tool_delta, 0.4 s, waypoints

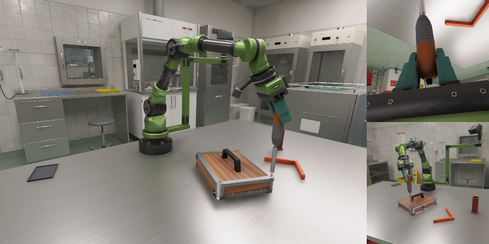R 301 129 581, 51 86 1, -3 0 100, 30. Camera 386, 0 25 97, 100 -1 0

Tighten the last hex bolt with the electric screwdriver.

R503502508500500500490
